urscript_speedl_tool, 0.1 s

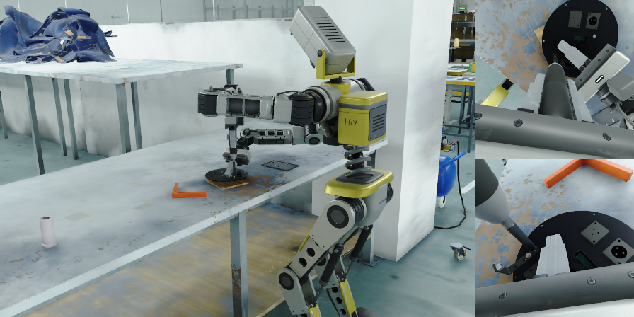R -58 606 1914, -41 57 -71, -87 0 50, 0. L -30 473 1894, 1 100 0, 14 -1 99, 30. Base. Camera 649, -1 27 96, 100 3 0

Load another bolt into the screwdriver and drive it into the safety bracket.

speedl(in_tool([0.000, 0.000, 0.000, 0.00, 0.00, 0.00]), a=5) # right
rq_move(255) # right
speedl(in_tool([-0.010, 0.021, 0.001, 0.00, 0.00, 0.00]), a=5) # left
rq_move(208) # left
set_base([0.000, 0.000, 0.00])
